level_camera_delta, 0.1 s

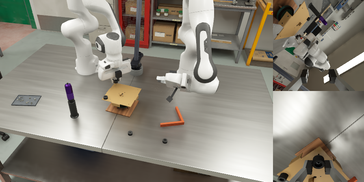R -120 765 1112, 0 100 0, 85 0 52, 24. L 122 653 955, -97 0 24, -17 -71 -69, 42. Camera 1653, 0 61 80, 100 -1 0

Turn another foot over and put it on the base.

R501504499500500500477 L500500500500500500500
